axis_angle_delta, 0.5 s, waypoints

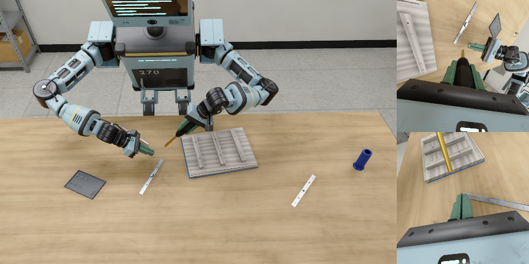R 487 -39 829, 1 78 -63, 100 -1 0, 2. L 475 110 956, -1 -63 -77, -1 -77 63, 29. Base. Camera 1349 127 1871, -68 3 -73, 5 100 0

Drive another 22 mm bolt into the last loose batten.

right position: 0.0 0.0 0.0; rotation: 0.94 -0.32 0.14 0.1; gripper: 0.0
left position: 1.3 -2.9 -1.6; rotation: -1.00 -0.06 0.01 5.2; gripper: 0.0
base: 0.0 0.0 0.0
